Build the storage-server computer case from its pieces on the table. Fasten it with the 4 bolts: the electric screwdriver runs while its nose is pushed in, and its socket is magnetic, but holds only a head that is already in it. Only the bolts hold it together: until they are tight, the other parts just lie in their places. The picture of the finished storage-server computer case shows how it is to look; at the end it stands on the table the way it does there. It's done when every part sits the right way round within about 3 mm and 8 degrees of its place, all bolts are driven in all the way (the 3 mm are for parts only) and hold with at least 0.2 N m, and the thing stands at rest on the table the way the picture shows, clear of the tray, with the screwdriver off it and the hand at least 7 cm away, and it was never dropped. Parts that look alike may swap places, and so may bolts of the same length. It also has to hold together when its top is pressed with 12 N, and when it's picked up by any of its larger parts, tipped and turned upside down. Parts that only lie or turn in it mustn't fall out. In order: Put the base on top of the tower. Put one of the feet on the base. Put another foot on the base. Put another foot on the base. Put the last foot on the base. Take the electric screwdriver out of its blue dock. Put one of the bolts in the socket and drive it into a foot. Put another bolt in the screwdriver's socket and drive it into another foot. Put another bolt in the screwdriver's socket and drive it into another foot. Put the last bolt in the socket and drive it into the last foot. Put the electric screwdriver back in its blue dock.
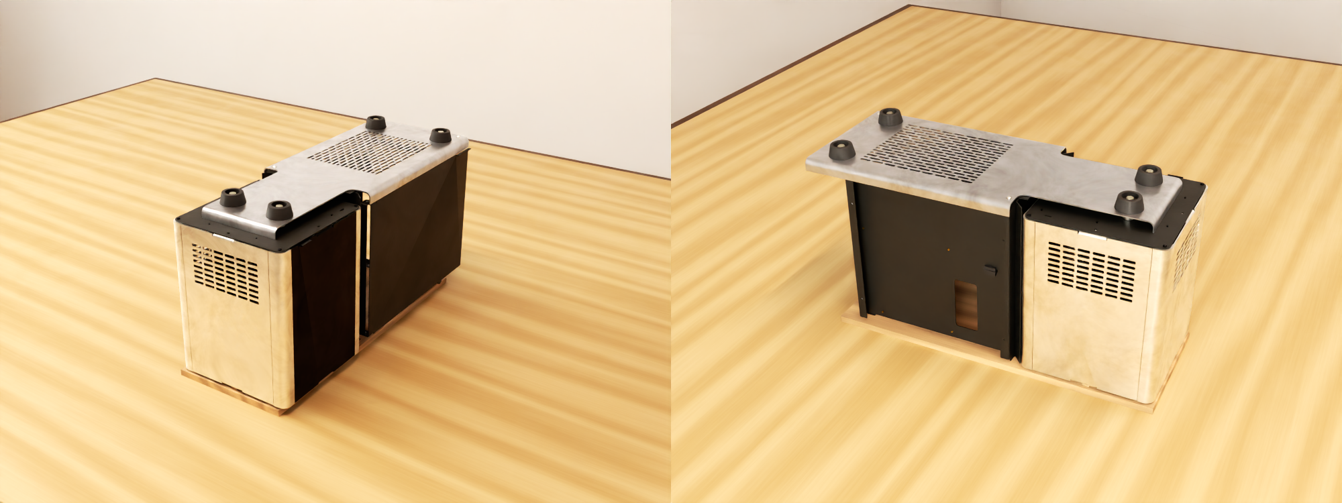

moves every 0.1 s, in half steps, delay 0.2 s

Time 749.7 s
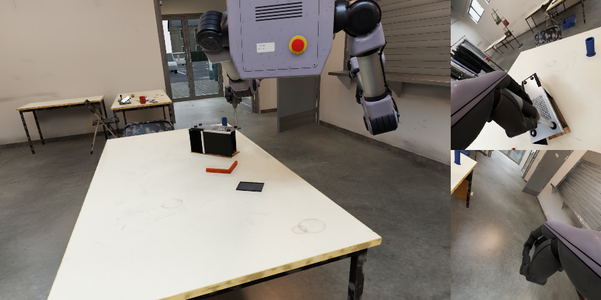C520 R652574579500600501524499597000t516541608i521551608m505544569r489541561l473538555e628569489 L507572656496600499591504458025t515482624i521443626m505442625r488457556l472460550e518542567

hold
hold
hold
hold
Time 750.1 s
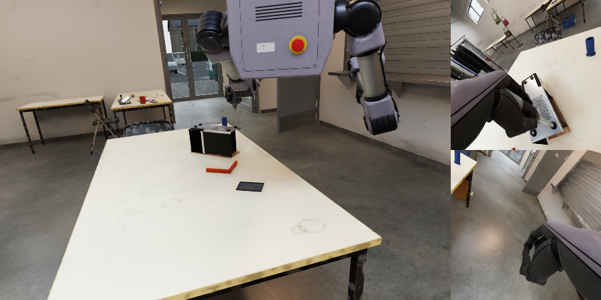C520 R652574579500600501524499597000t516541608i521551608m505544569r489541561l473538555e628569489 L507572656496600499591503458025t515482624i521443626m505442625r488457556l472460550e518542567

hold
Lt505455482
hold
hold
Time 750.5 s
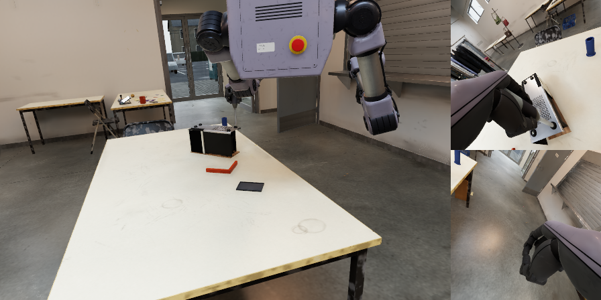C520 R652574579500600501524499597000t516541608i521551608m505544569r489541561l473538555e628569489 L507572656496600499591503458025t515482624i521443626m505442625r488457556l472460550e518542567

hold
hold
hold
hold
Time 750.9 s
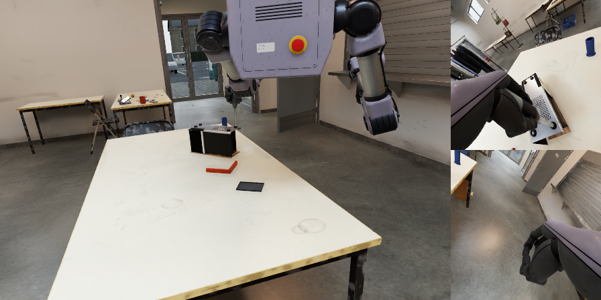C520 R652574579500600501524499597000t516541608i521551608m505544569r489541561l473538555e628569489 L507572656496600499591503458025t514482624i521443626m505442625r488457556l472460550e518542567

hold
hold
hold
hold
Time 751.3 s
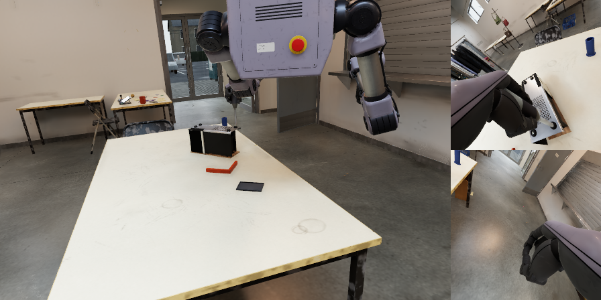C520 R652574579500600501524499597000t516541608i521551608m505544569r489541561l473538555e628569489 L507572656496600499591503458025t514482624i521443626m505442625r488457556l472460550e518542567

hold
hold
hold
hold
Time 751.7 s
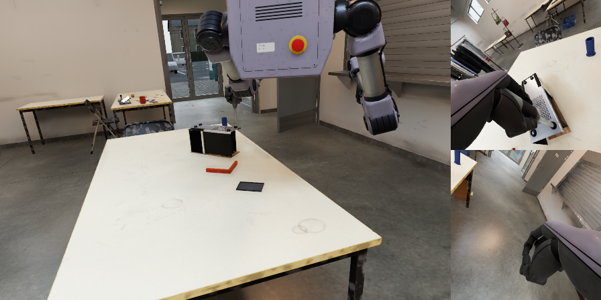C520 R652574579500600501524499597000t516541608i521551608m505544569r489541561l473538555e628569489 L507572656496600499591503458025t514482624i521443626m505442625r488457556l472460550e518542567

hold
hold
hold
hold
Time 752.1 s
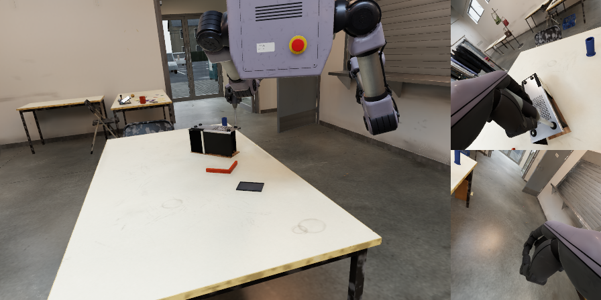C520 R652574579500600501524499597000t516541608i521551608m505544569r489541561l473538555e628569489 L507572656496600499591503458025t514482624i521443626m505442625r488457556l472460550e518542567

hold
hold
hold
hold
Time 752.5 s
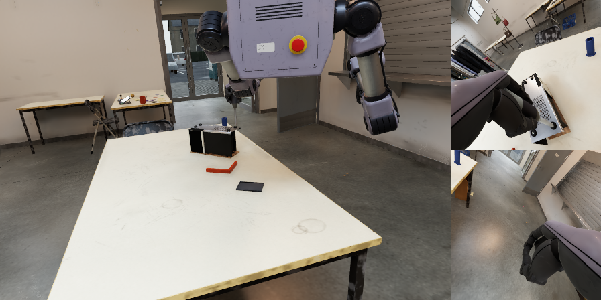C520 R652574579500600501524499597000t516541608i521551608m505544569r489541561l473538555e628569489 L507572656496600499591503458025t514482624i521443626m505442625r488457556l472460550e518542567

hold
hold
hold
hold
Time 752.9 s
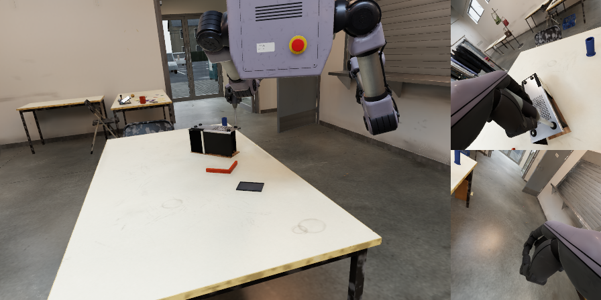C520 R652574579500600501524499597000t516541608i521551608m505544569r489541561l473538555e628569489 L507572656496600499591503458025t514482624i521443626m505442625r488457556l472460550e518542567

hold
hold
hold
hold
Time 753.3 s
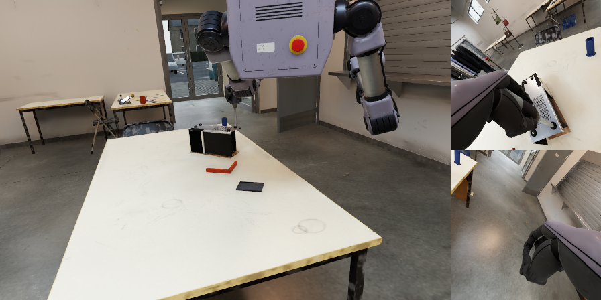C520 R652574579500600501524499597000t516541608i521551608m505544569r489541561l473538555e628569489 L507572656496600499591503458025t514482624i521443626m505442625r488457556l472460550e518542567

hold
L500498504
L499498505
L498500504502500499500
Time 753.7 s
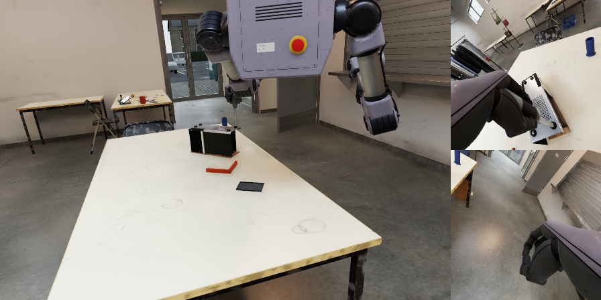C520 R652574579500600501524499597000t516541608i521551608m505544569r489541561l473538555e628569489 L507572656496600499591503458025t514482624i521443626m505442625r488457556l472460550e518542567

hold
L497500499
L499500498
L499498498502500499500
